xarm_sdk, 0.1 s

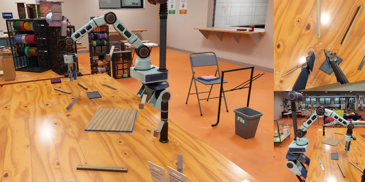R 581 -103 142, -1 0 -100, -72 -69 1, 38. Base. Camera 881 1750 620, -39 -87 -31, -91 42 -2
arm.set_servo_cartesian([581.4, -102.5, 142.1, 179.7, 0.6, -46.3])
arm.set_gripper_position(233)
base.move(0.0, 0.0, 0.0)

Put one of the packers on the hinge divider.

arm.set_servo_cartesian([605.7, -145.0, 122.1, 180.0, 0.2, -51.8])
base.move(-0.1, 0.1, 0.0)
